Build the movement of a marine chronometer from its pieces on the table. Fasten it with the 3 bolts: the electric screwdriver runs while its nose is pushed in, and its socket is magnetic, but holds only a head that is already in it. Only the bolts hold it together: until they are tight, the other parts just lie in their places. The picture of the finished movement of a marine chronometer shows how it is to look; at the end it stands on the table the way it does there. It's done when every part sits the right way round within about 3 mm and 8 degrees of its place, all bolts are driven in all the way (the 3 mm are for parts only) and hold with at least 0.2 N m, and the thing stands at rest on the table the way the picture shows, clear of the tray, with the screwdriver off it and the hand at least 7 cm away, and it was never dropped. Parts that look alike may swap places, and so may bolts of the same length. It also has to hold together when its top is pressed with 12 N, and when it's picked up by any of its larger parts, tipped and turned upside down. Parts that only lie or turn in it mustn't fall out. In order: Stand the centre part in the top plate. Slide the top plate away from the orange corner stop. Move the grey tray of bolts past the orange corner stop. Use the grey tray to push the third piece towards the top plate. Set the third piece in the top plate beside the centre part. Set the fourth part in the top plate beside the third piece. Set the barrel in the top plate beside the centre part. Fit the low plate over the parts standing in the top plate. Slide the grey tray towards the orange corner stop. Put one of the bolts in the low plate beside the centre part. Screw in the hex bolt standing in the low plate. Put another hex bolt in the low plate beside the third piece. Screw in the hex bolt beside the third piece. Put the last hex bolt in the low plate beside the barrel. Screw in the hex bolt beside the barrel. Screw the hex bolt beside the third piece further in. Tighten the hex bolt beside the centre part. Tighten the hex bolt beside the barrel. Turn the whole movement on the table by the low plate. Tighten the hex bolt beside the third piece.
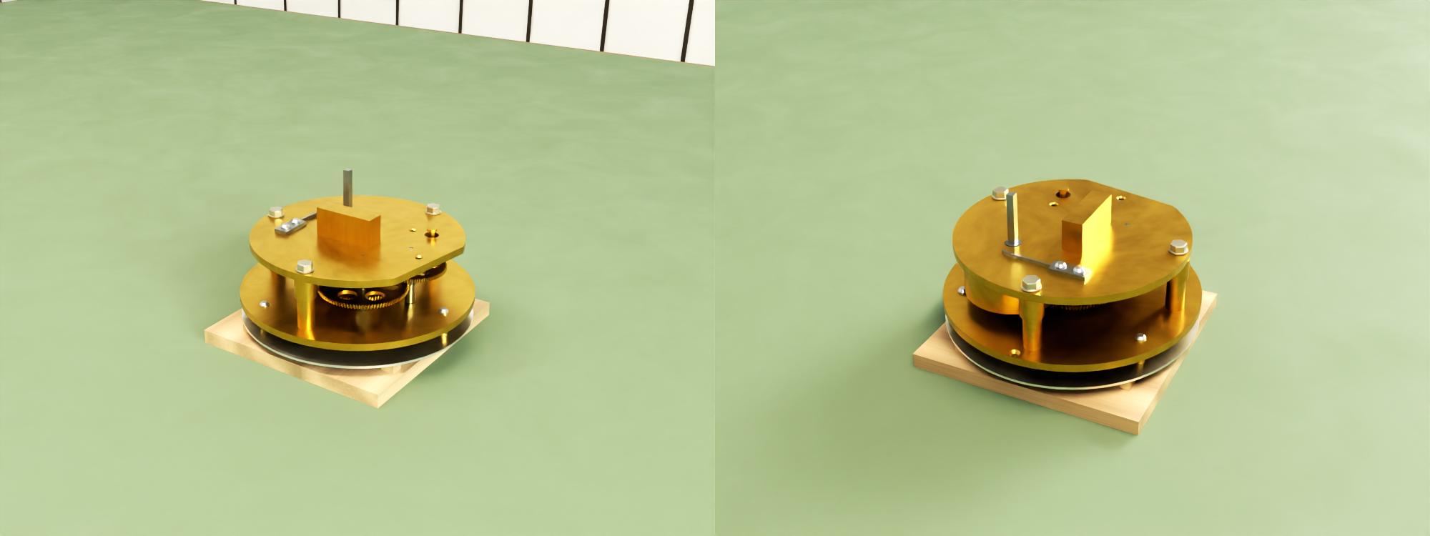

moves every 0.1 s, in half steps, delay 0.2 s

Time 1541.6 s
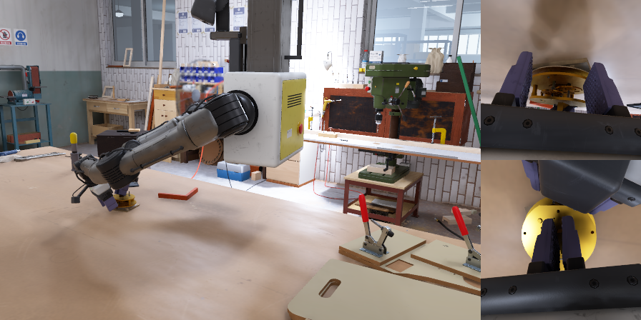C513 R386625643483592464404493528008e460554697 L377635639533590528439497579060e408578559

R498502498500500500500 L504500500507500491500
R498502498500500498500 L504500498505500492500
L502500500502500496500
R500504498 L504500500502500498500
R500504498502500500500
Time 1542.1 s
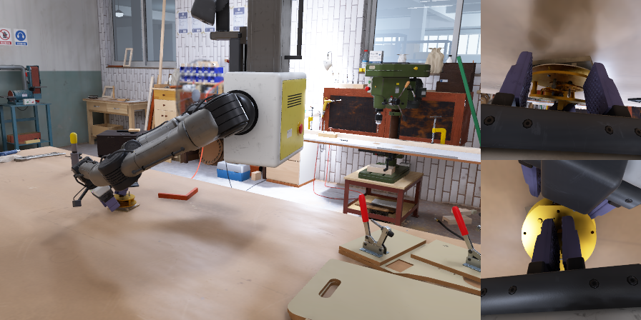C513 R386625643484592464404494528008e459554697 L378635640539586533439497579060e409580560

hold
L504500500
L506498501500502498500
R500504500500500498500 L506498499e496496496
L508498499502502498500
